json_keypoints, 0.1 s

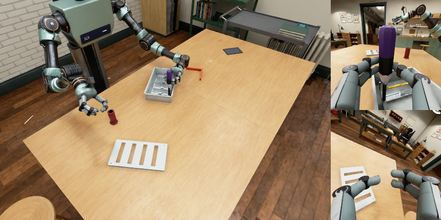R 700 -400 305, 92 -14 -36, 6 -87 49, 20, tips 0 -19 129, 12 18 131, -12 18 131. L 639 127 131, 23 -97 -3, -97 -23 -1, 24, tips 0 21 145, 12 -21 146, -12 -20 146. Base. Camera 1257 -629 877, -45 52 -72, 76 65 -1
{"right": {"points": [589.7, -383.3, 348.2, 699.3, -383.0, 295.5, 701.5, -417.4, 314.8], "thumb": [0.0, -19.1, 129.0], "index": [11.5, 17.6, 130.8], "middle": [-11.5, 17.5, 130.8]}, "left": {"points": [611.7, 243.8, 135.6, 617.5, 122.0, 131.3, 660.6, 132.1, 131.6], "thumb": [0.0, 20.9, 145.2], "index": [11.5, -20.6, 146.2], "middle": [-11.5, -20.3, 146.2]}, "base": [0.0, 0.0, 0.000]}

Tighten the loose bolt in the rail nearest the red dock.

{"right": {"points": [589.9, -383.2, 348.2, 699.5, -382.9, 295.5, 701.8, -417.3, 314.7], "thumb": [0.0, -18.4, 129.0], "index": [11.5, 17.2, 130.7], "middle": [-11.5, 17.2, 130.8]}, "left": {"points": [611.1, 244.4, 132.0, 624.3, 124.3, 127.2, 652.7, 131.0, 127.2], "thumb": [0.0, -1.2, 136.2], "index": [11.5, -3.4, 139.9], "middle": [-11.5, -2.4, 139.2]}, "base": [0.1, 0.2, 0.000]}
